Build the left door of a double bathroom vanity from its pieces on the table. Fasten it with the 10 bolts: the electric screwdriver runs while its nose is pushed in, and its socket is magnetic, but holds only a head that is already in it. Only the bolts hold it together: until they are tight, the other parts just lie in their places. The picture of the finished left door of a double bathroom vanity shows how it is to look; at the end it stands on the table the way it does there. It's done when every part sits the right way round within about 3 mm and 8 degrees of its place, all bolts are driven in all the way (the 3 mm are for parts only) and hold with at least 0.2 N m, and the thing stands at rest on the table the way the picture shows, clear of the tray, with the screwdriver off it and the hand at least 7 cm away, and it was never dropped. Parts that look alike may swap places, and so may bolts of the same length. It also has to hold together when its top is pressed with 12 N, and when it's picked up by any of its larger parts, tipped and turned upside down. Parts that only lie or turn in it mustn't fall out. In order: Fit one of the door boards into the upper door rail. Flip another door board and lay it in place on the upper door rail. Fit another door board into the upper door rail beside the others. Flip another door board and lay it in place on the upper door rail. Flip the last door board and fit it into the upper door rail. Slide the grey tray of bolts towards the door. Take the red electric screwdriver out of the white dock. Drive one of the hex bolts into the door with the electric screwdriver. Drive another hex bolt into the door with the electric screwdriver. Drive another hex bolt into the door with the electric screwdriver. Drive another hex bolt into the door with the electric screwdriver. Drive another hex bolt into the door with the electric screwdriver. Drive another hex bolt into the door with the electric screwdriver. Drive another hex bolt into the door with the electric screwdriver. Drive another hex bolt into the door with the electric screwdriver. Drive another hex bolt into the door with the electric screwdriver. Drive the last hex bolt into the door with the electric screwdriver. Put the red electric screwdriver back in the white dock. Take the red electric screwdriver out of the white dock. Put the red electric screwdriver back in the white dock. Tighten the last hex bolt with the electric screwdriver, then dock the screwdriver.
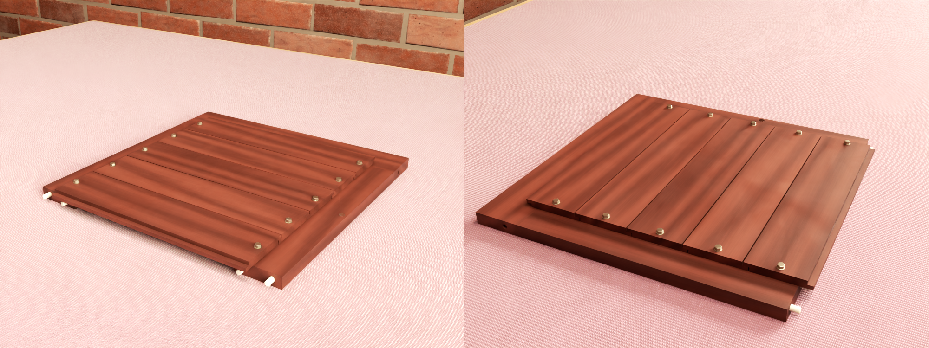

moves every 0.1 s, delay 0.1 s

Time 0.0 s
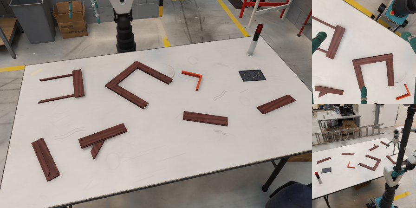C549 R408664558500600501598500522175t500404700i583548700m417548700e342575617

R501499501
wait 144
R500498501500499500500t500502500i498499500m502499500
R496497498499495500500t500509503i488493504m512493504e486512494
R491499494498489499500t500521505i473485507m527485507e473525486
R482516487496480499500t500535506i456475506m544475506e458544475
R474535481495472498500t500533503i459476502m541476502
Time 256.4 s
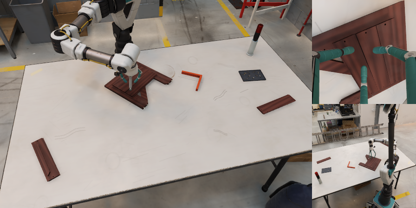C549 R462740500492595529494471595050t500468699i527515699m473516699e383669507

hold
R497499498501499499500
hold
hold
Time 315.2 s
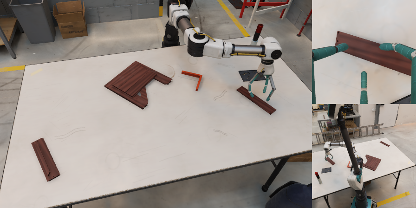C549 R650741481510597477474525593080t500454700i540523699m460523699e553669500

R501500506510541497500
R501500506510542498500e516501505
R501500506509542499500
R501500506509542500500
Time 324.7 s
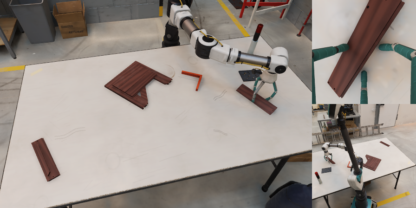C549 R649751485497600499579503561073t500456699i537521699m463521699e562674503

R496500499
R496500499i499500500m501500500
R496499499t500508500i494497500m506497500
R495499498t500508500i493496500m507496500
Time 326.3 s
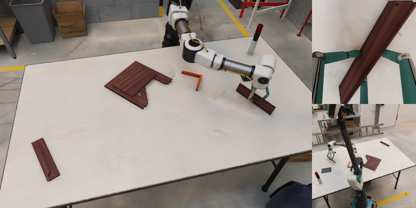C549 R642750479516598514577479560015t500484697i511506697m489506697e544677499

R489497493512500485500t500496502i506503502m494503502
R491497493511501486500t500493502i510505503m491505503
R492498494509501488500t500494502i508504503m492505503
R494497496506501492500
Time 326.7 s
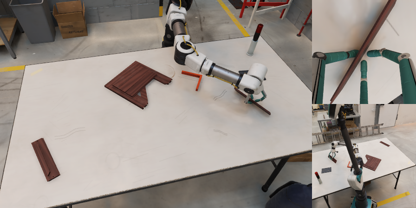C549 R640749477532591526572459556022t500481699i514508698m486508698e535680498

R497498499503500497500
R499497501497500504500
R500498503492499510500t500498500i503502500m498501500
R502498505487500516500t500495500i505503500m495503500
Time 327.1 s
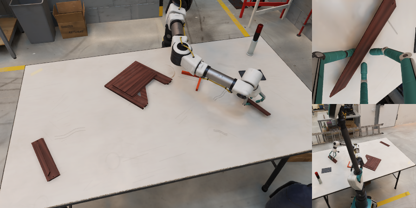C549 R639748476537588530570453554030t500478700i518510700m481511700e532681498

R503498505484500519500t500498500i502501500m498501500
R504499505484500519500t500495500i505503500m495503500e535487503
R503500504485500517500t500498500i502501500m498501500
R502500503488500514500t500493500i506504500m493504500
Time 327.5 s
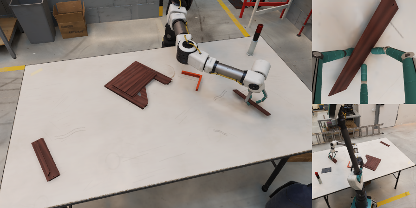C549 R639750477517597514577478560042t500472700i524514700m476514700e542676499

R501501502491500511500t500499500i502501500m498501500
R500501501493500509500t500494500i506503500m494503500
R500501501494500506500t500498500i502501500m498501500
R498501500496500505500t500492500i507504500m493504500
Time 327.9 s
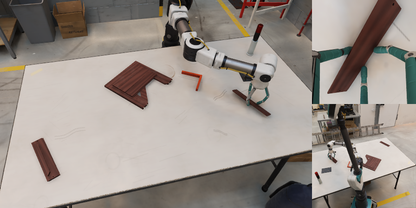C549 R638750476506600506579492561051t500468700i527516700m473516700e547675499

R497501500497500503500t500497500i504501500m496501500
R496500498t500492499i509503499m491503499
R495500498t500496499i506502499m494501499
R495498498499500501500t500491499i511504499m489504499
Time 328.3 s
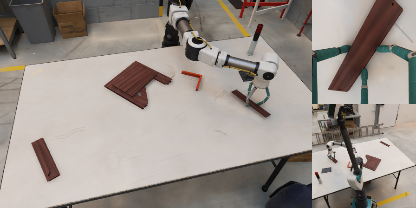C549 R638751476502600502579498561066t500460700i533520699m467520699e549674500

R496495499499500501500t500488500i514507500m486507500
R498486500499500502500t500487501i519509500m481510500
R499479501499500502500t500491500i509505500m491506500
R500480502t500496500i501501500m499501500
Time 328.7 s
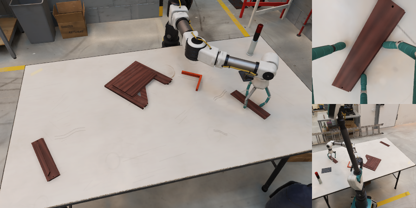C549 R636750475500600501579499561100t500445699i550528699m450528699e549674499

Rm503499501
hold
hold
Rm501500500
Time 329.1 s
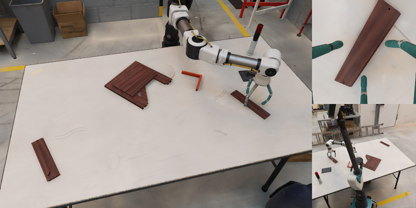C549 R636745475499600500579500561105t500441699i552529699m449529700e550672500

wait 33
Rt500502500i498499500m501499500
R500497501498492499500t500504500i494497501m505497500
R500496500496481498500t500512500i485492500m514492500
R500495500494470498500t500521498i473485497m526485497
R500495499493463498500t500499500i502501500m498501500
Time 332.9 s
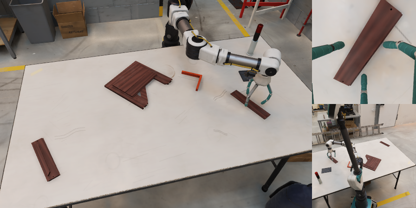C549 R637745474500600499575501567091t500447699i545525700m455526700e549672500

R501496499492460499500t500491501
R501496499491458499500t500501501i504503501m496502501
R501496499491458500500t500504500i499500500m501499500
R501495499490458501500t500501500i500501500m500500499
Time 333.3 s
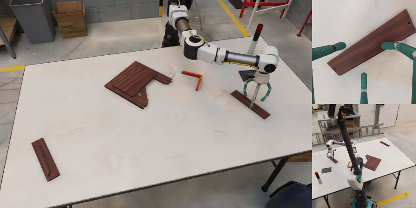C549 R637744473503600491541507591087t500450700i543525700m457525700e546671499

R501496499490459502500t500495500i504502500m497502500
R502496499489459503500t500499500i501500500m499501500e493496499
R501496499489459504500
R500495499489459504500
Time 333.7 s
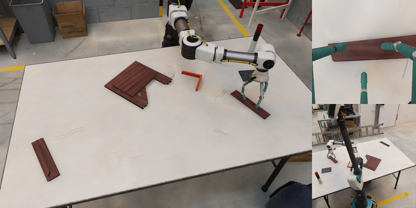C549 R638743472508598482490519598085t500451700i542524700m458525699e542670498

R500496499489460505500t500505500i494497500m506496500
R500496499489463505500t500515498i482490497m518489497
R501497500491472504500t500501500i499500500m501500500
Ri506503501
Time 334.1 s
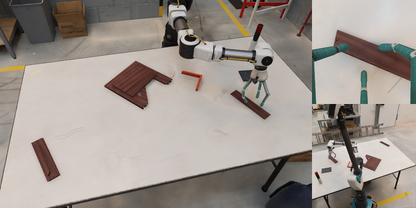C549 R639742471512596476453527584068t500459699i534520699m466520699e540670498

R500498501498493501500t500492501
hold
Rm499500500
hold
